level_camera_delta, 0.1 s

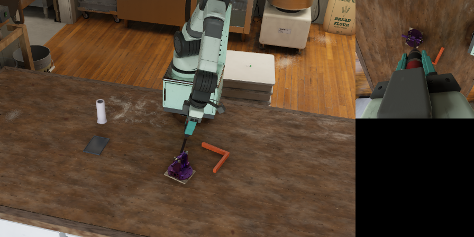R 70 969 1263, -20 97 11, 4 -11 99, 37. Camera 1228, 2 59 81, 100 -3 0

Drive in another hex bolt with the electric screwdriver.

R488498528493501489463
